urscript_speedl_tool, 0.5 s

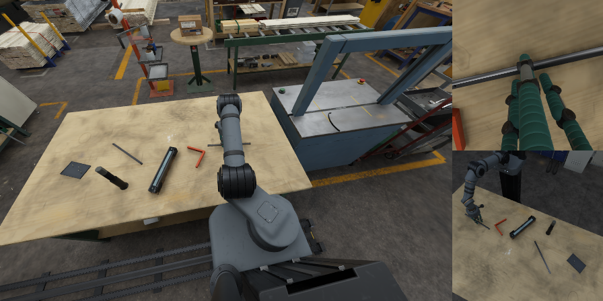R -1 851 635, 0 100 0, 83 0 55, 37. Base. Camera 873, 0 83 56, 100 0 0

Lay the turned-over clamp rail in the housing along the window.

speedl(in_tool([0.003, 0.000, 0.012, 0.00, -0.01, 0.00]), a=5)
rq_move(216)
set_base([0.000, 0.000, 0.000])
